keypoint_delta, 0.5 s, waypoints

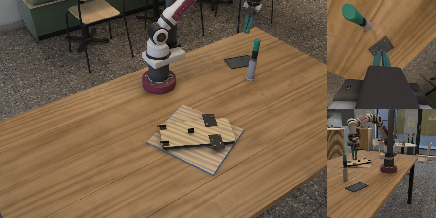R 416 830 1567, -9 99 -7, -91 -5 41, 6. Camera 1045, 0 65 76, 100 0 0

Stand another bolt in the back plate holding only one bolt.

R477426405460497524472491520
